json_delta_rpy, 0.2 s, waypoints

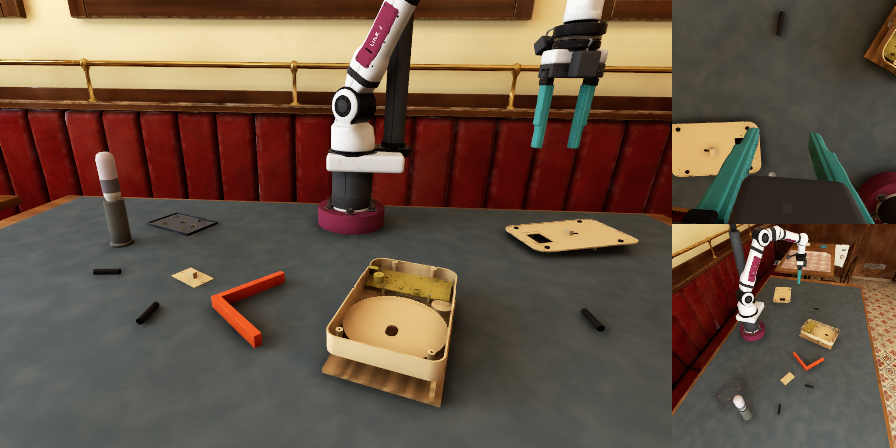R 250 343 252, 0 1 -100, 7 -100 -1, 50. Camera 898 12 334, -93 -5 -35, -6 100 1

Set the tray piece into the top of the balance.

{"arm": {"position": {"x": -26.3, "y": 41.5, "z": -24.0}, "rotation": {"roll": 1.0, "pitch": 0.2, "yaw": 1.5}, "grip": 0.31}}
